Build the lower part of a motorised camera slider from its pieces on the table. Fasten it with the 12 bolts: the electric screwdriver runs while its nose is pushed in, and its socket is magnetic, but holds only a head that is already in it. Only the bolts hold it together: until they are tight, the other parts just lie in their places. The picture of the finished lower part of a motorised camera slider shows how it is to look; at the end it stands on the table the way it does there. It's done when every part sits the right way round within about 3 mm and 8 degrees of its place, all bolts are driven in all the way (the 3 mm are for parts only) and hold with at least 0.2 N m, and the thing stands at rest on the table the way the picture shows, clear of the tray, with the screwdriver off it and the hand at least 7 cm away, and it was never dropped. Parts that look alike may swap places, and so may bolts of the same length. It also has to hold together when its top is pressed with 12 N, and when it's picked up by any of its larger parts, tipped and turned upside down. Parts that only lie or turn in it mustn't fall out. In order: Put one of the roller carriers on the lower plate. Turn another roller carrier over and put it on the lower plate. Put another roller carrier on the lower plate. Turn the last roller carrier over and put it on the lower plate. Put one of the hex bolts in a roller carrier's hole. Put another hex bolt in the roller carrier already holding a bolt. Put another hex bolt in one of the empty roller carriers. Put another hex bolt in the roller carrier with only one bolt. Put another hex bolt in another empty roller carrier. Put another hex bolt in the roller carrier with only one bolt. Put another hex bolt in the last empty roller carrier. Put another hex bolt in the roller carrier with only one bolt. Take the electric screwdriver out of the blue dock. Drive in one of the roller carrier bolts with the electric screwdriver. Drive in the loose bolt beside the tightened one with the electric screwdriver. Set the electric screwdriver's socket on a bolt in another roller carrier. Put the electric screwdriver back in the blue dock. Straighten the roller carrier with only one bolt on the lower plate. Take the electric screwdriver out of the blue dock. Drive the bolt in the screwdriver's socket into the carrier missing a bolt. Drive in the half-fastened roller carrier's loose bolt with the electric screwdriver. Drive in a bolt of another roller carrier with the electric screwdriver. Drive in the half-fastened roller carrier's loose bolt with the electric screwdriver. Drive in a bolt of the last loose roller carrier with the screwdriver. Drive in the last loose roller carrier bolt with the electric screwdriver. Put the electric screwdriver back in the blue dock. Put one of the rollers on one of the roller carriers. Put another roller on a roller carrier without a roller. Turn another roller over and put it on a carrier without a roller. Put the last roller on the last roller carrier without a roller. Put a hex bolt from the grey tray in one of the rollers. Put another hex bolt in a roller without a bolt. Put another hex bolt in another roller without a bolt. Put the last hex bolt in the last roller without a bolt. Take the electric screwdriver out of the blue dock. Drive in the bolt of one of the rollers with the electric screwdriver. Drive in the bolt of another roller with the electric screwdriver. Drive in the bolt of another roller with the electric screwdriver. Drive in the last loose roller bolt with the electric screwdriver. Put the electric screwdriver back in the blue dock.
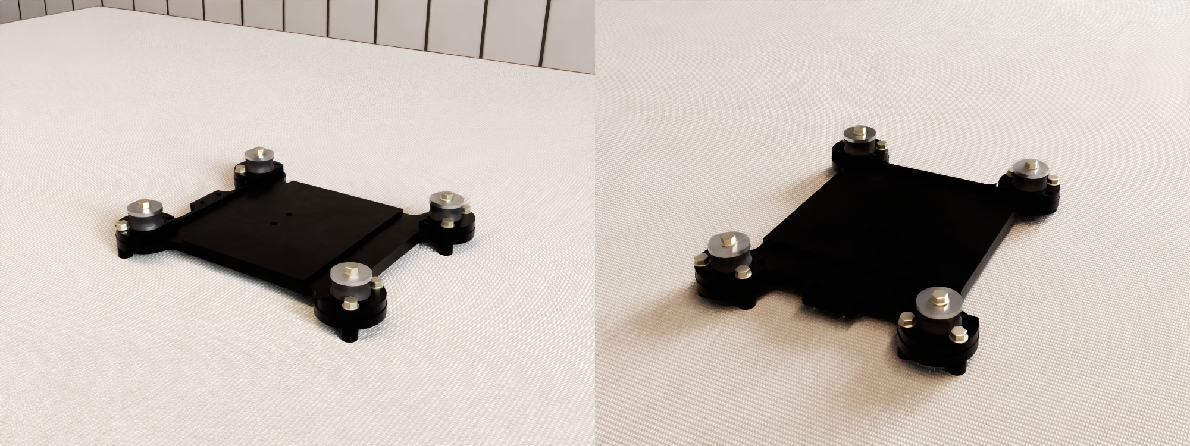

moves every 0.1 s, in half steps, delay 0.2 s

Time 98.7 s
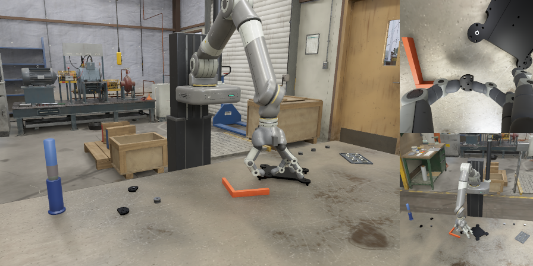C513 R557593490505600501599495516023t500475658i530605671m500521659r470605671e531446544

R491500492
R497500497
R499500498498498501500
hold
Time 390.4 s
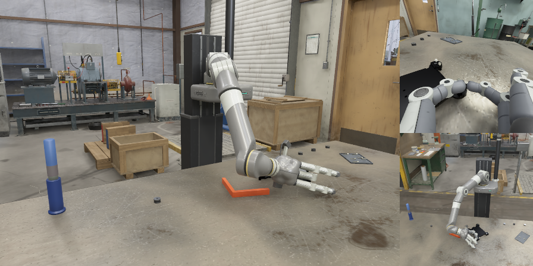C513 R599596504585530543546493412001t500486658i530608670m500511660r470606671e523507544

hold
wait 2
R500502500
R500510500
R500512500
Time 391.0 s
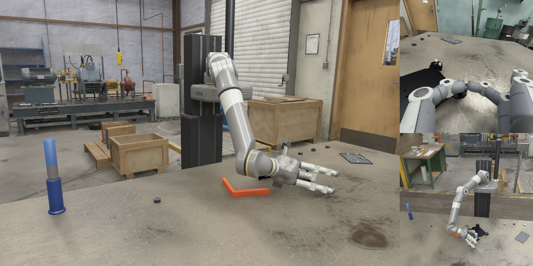C513 R599596504585530543546493412001t500486658i530608670m500511660r470606671e523507544

R500508500
hold
hold
hold
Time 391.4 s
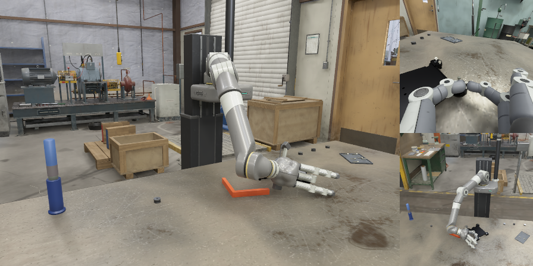C513 R599598504585530543546493412001t500486658i530608670m500511660r470606671e524509544

hold
Ri500505496
Rt500501499i500502499m500499499
Rt500499500i500501500m500501500
Rt500498500m500502500
Rt500496500m500504500
Rt500495500i500506495m500505500r500507496
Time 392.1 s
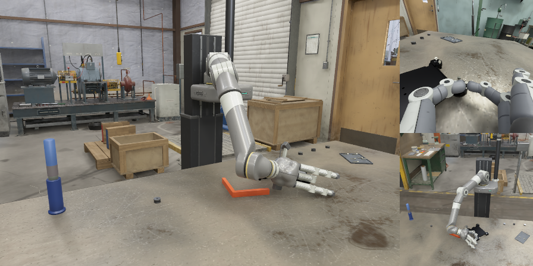C513 R599598504585530543546493412002t500486658i530608670m500511660r470606671e524509544

Ri500512491r500513491
Rt500498500i500510493r500515490
Rr500512491
Ri500510492r500507494
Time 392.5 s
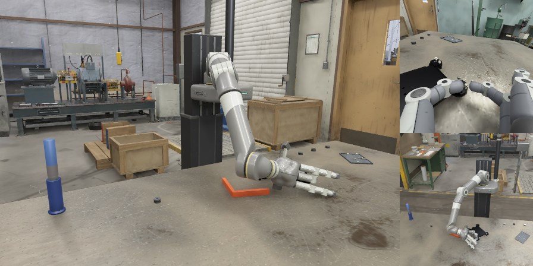C513 R599598504585530543546493412012t500481658i530614666m500516660r470616664e524509544

Ri500506494r500504496
Ri500507494
hold
hold
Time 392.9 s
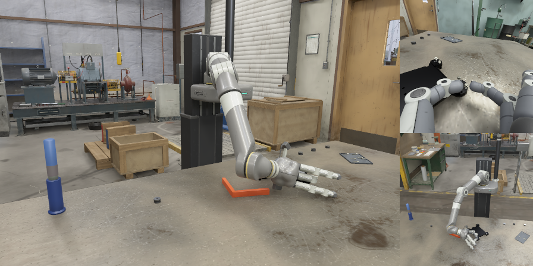C513 R599598504585530543546493412012t500481658i530622659m500517660r470623658e524509544

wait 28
R500494500
R501478502
R508466509498500501500
R525462523496504508500
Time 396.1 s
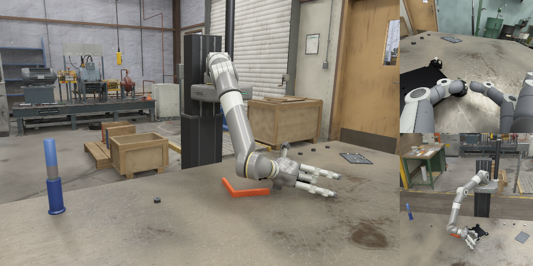C513 R599597504585530543546493412012t500481658i530625657m500517660r470624657e523508544

R542464540494508515500t500501500m500499500
R553470557491508521500t500503498i500498501m500496498r500498502
R561476566489508525500t500505497i500495504m500492496r500495504
R567480569491510526500t500507496i500492506m500489494r500493506
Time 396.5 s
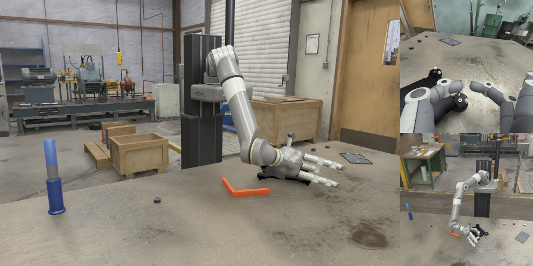C513 R605590509585535539544494410012t500481658i530625657m500517660r470624657e524491544

R570482574491512526500i500492506m500492496r500492506
R572484576489512527500t500498502i500504496m500505503r500504497e567402543
R572486576490510529500i500507494m500507505
R572492576490510529500i500507495r500507494
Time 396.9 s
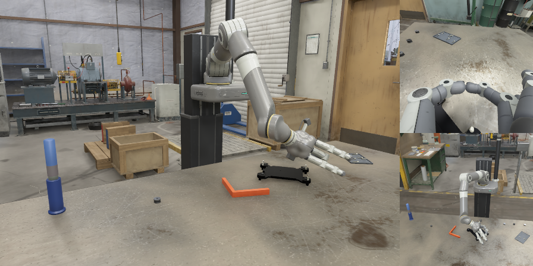C513 R619586524579553529537495407000t500487655i530617663m500507655r470618662e533466549

R573496574492512528500i500503498
R573496574492512528500
R573498574492510528500
R571498571492510528500i500502498
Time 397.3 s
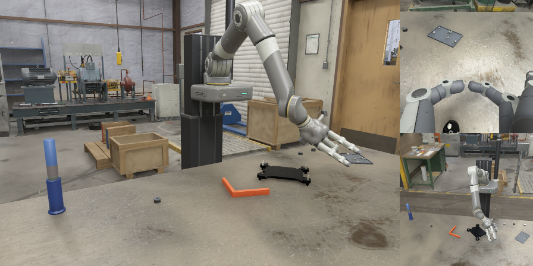C513 R635584540568571518530496405007t500484657i530625657m500514660r470624657e550450560

R568498568495510528500e589470577
R562496561495508525500e582478575
R554496549494508521500
R550498547496508519500e580490589
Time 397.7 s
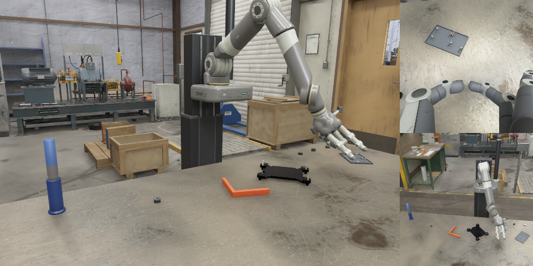C513 R652584558551585510522498402007t500483657i530622659m500514660r470624657e573441579

R550500550497506518500
R550504547497506518500e576508596
R551506548496506519500e572516594
R555512556498508523500e571528597
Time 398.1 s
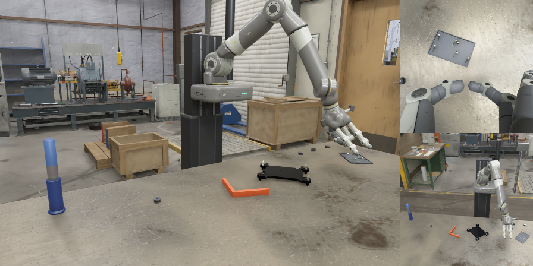C513 R662584567540591505517498401008t500483657i530623659m500514660r470624657e587439593

R564516564498510525500e571544597
R568524568496510527500
R570528567498510528500
R567528567498510525500
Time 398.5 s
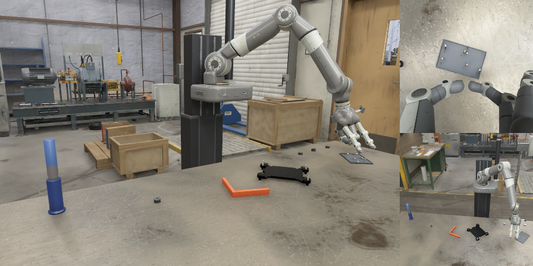C513 R674587579525597502511500401008t500483657i530623659m500514660r470624657e602446614

R560528559498508523500
R545522543499506517500
R528514526499504511500
R513506512
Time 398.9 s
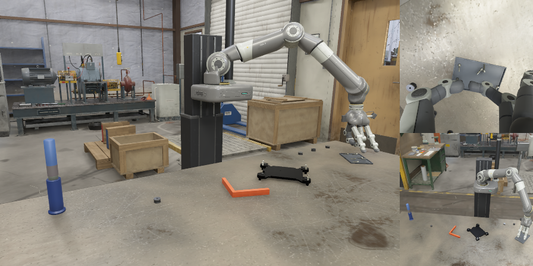C513 R690593594504600500503500400008t500483657i530623659m500514660r470624657e617468632

hold
hold
hold
hold
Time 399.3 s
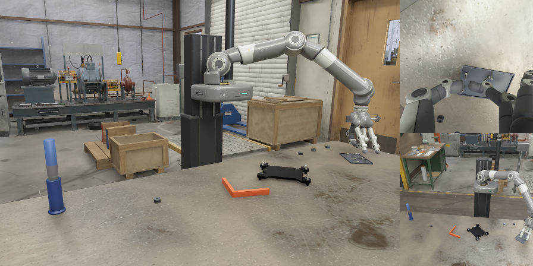C513 R692595597500600500502500400008t500483657i530623659m500514660r470624657e618471633

hold
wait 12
R503508500
R506518500
R506528500
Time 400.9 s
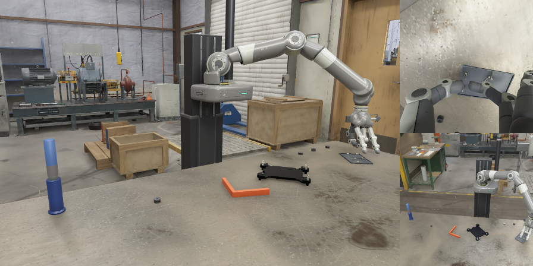C513 R693595597501600500502500400008t500483657i530623659m500514660r470624657e618472633

R507530499500502500500
R504528499
R502520499
R500516500
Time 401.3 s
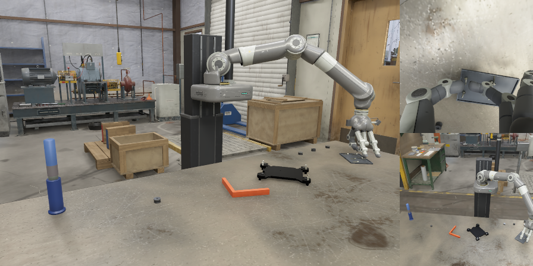C513 R694601597500600500501500400008t500483657i530623659m500514660r470624657e619478632

R500512500
R500508500
hold
Rt500500501
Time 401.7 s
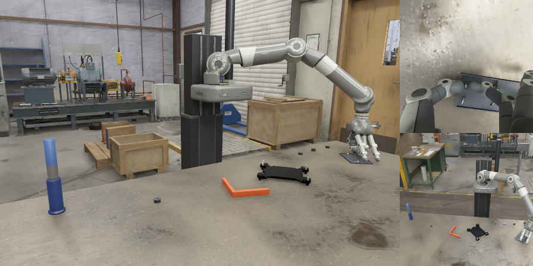C513 R694604597500600500501500400008t500483657i530623659m500514660r470624657e619480632

hold
Ri500502498m500499500
Rt500504501m500495500
hold
Rt500504500m500495500
Rt500499500m500499500
Rt500500499i500501499m500497498r500498502
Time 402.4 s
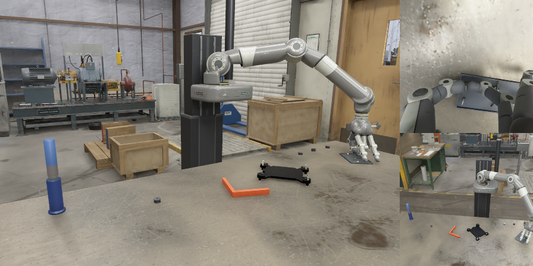C513 R694604597501600500501500400002t500486658i530622660m500511660r470624657e619480632

Ri500499500r500497503
Rt500501500i500499501m500497498r500496504
Rr500494505
Ri500501499r500493505
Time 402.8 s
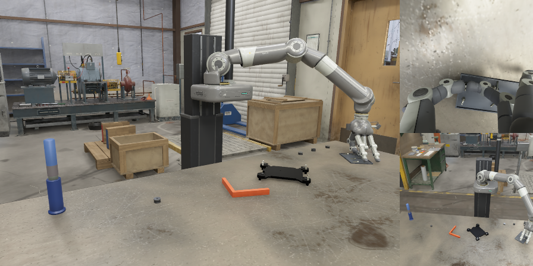C513 R694604597501600500501500400002t500485657i530619662m500511660r470623658e619480632

R500498500r500494504
R500490500
R500486500i500498501r500499501
R500484500t500502499i500497502
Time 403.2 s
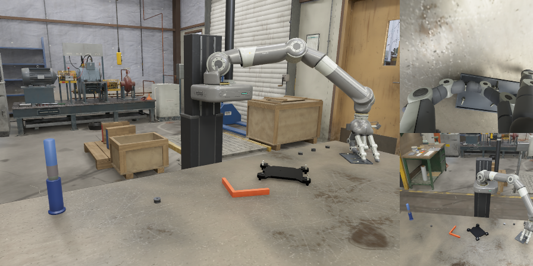C513 R694604597500600500501500400002t500485658i530619662m500511660r470616664e619480632

R499488498i500496503
Rm500498499
hold
hold
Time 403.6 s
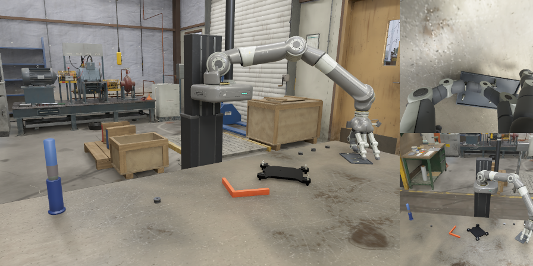C513 R694601597501600500501500400002t500485658i530616664m500510660r470615665e619478632

hold
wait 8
R496486498t500503498i500497502m500496498r500497502
R490470495500500497500i500496503r500495504
R470458483501496492500i500495503r500493504
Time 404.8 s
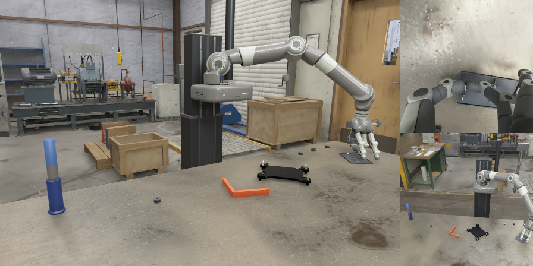C513 R694601597500600500501500400002t500485658i530614665m500510660r470615665e619478632

R446456470500492487500i500495503r500494504
R431454462500490482500
R422452461502488480500i500497502r500498502
R419450456502486480500r500498501
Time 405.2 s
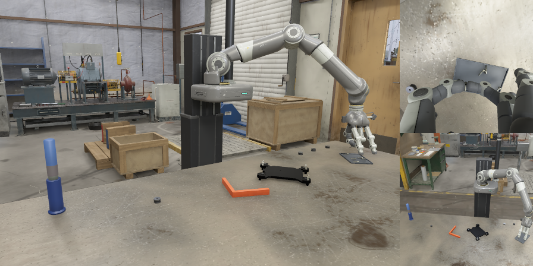C513 R684591591511599500506499400002t500485658i530608669m500510660r470607670e612457629

R416454456502486480500i500498501
R419462456503488479500e422426420
R423470458504488481500e423444421
R427476460506488482500e423460421
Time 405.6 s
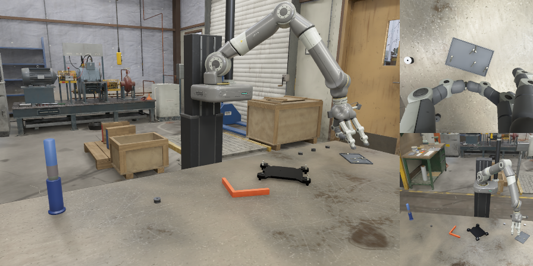C513 R666581582527596502517498401002t500485658i530606671m500510660r470605671e595437613

R429484463506490482500e423472421
R432488463504490483500e424482423
R432492463504488483500e423490424
R431498462506488482500m500496499e425498427
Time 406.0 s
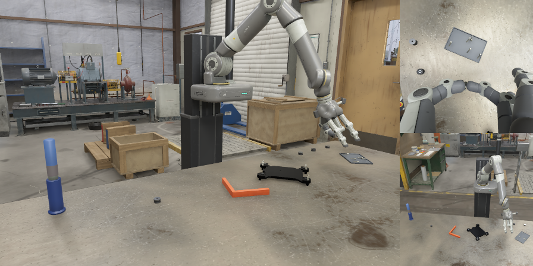C513 R650576573540592507525497403002t500485658i530606671m500510660r470605671e578429596

R428500458507488481500e436504436
R422502454508486478500e438510442
R412504449508484475500
R406504448511484475500
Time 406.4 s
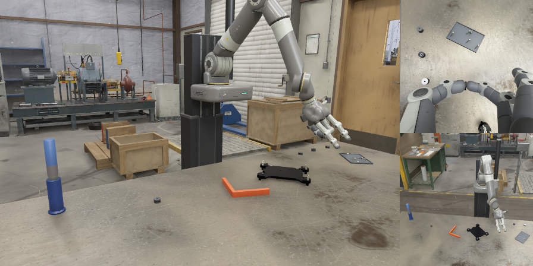C513 R634576565551584515533496406001t500486658i530606671m500510661r470605671e562429582

R405504447511484475500
R409504448512484477500
R411506450512484477500e434546443
R413510450512484480500
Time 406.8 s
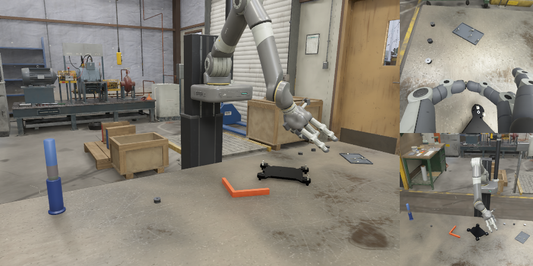C513 R614576553564572527543495410001t500486658i530606671m500510661r470605671e544436568

R419514453513486481500e428560446
R427518457511486483500
R431520459510488484500
R436522465511488485500
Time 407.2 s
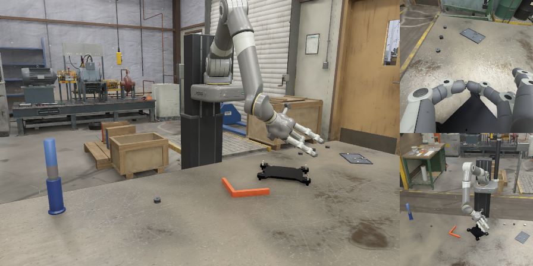C513 R598578545570561538551495414001t500486658i530606671m500510661r470605671e533445559

R439524468510488487500m500496497
R444524468508490488500
R450524472508492488500
R452526475508492488500
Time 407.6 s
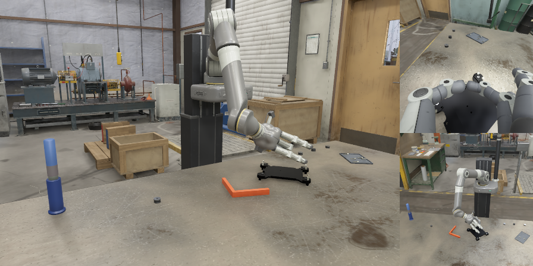C513 R583583536572549549559494419001t500486658i530606671m500510661r470605671e519463550

R452526475509492489500
R454526473508492491500
R454528473507492489500
R455528475508492491500
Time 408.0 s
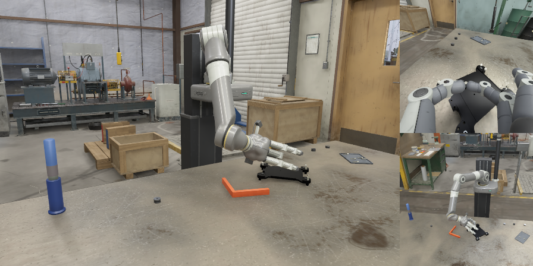C513 R572588530573539556563494423001t500486658i530606671m500510660r470605671e512479546

R458524475508492491500
R466518479506494492500
R478514487505496493500
R490508495503498497500
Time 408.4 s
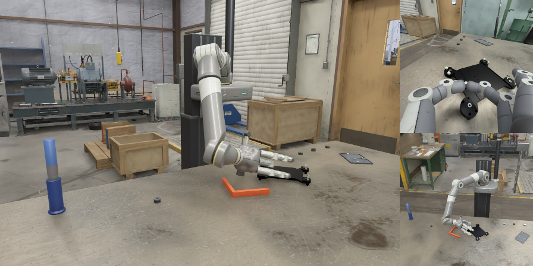C513 R563593526572532562567493426001t500486658i530606671m500510660r470605671e508492545

hold
R500500500
hold
hold
hold
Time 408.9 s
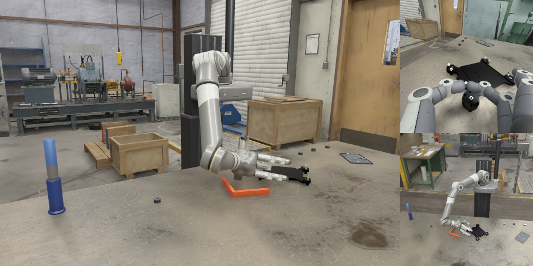C513 R561594524571529564568493427001t500486658i530606671m500510660r470605671e507499545

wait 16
R499502498498500501500
R496504495497500503500
R493506495495500504500
R493506495495500504500
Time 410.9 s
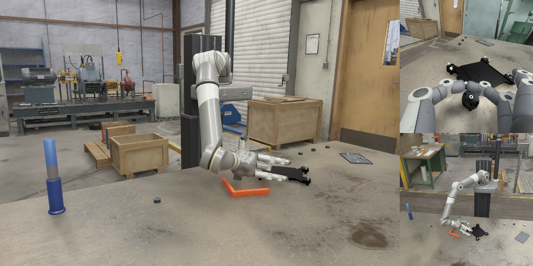C513 R561595524571531563568493427001t500486658i530606671m500510660r470605671e507499545

R495506494495500504500
hold
hold
hold
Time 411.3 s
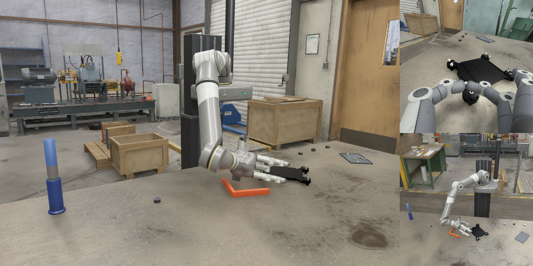C513 R560596523570534562568493427001t500486658i530606671m500510660r470605671e507498545

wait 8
R501498502
hold
R501500502
hold
hold
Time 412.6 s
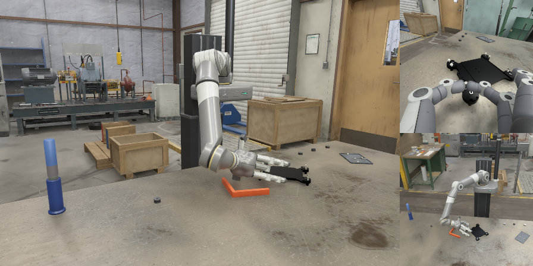C513 R560596523570534562568493427001t500486658i530606671m500510660r470605671e507497545

hold
hold
R500504500
R500510500
R500510500
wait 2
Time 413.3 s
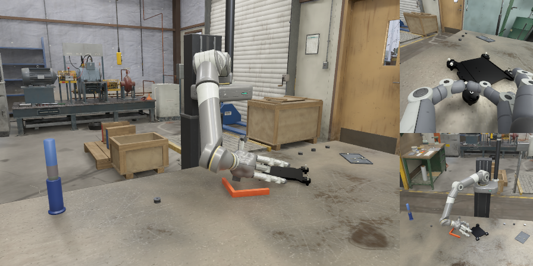C513 R560597523570534562568493427001t500486658i530606671m500510660r470605671e507499545

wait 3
Rt500502499m500497498
Rt500501500m500499500
Rt500499500m500501500
Rt500497500m500503500
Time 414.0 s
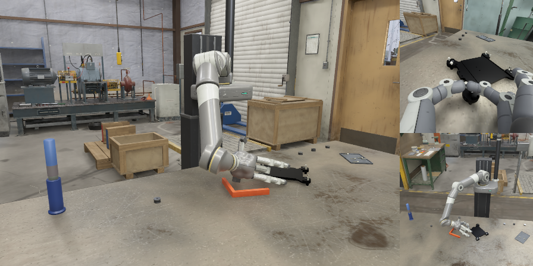C513 R560597523570534562568493427001t500486658i530606671m500510660r470605671e507499545

Rt500496500m500504500
Ri500507496m500506500r500507496
Ri500513492r500512492
Ri500514490r500514490
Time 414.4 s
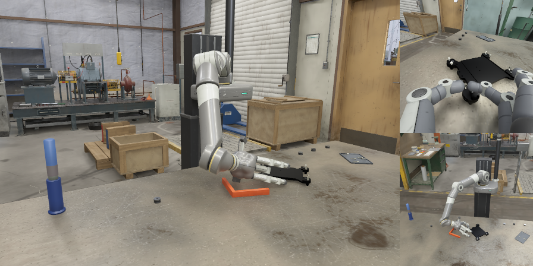C513 R560597523570534562568493427008t500483658i530607670m500514660r470606670e507499545

Rt500499500i500511491r500512491
Rr500508493
Ri500506494r500505496
Ri500507494
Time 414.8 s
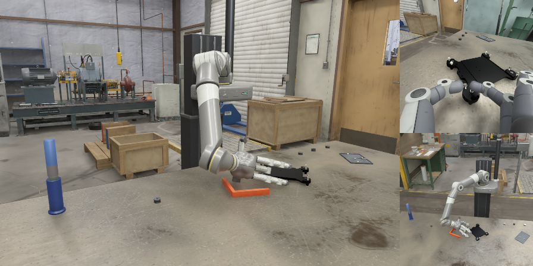C513 R560597523570534562568493427012t500482658i530618663m500517660r470622659e507499545

hold
hold
hold
Ri500502498
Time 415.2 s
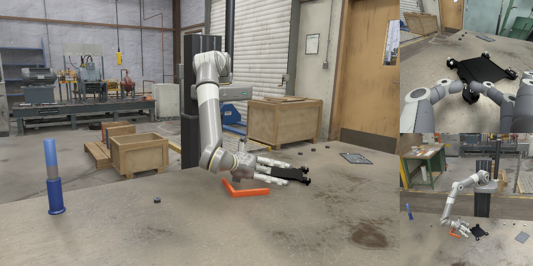C513 R560597523570534562568493427012t500481658i530623659m500517660r470624657e507499545

hold
hold
Ri500503497
Ri500503497
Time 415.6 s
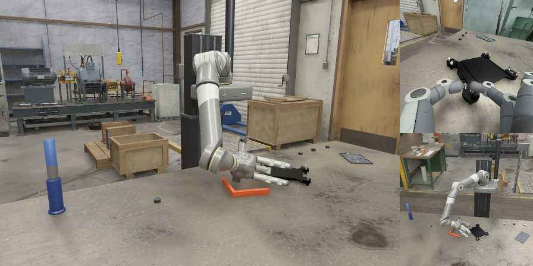C513 R560597523570534562568493427012t500481658i530622659m500517660r470624657e507499545

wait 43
R500498500
R500486500
R504470502500502500500
R525462511495508507500
R546460521492514512500
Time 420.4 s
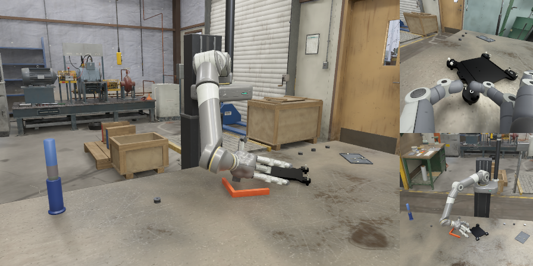C513 R560596523570534562568493427012t500481658i530622659m500517660r470624657e507498545

R567466530487520516500
R581474534484524521500t500502500i500503497m500498500
R585478536484526524500t500502499i500502498m500496498r500499501
R589480537485528526500t500504498i500499501m500493496r500494505e564390535
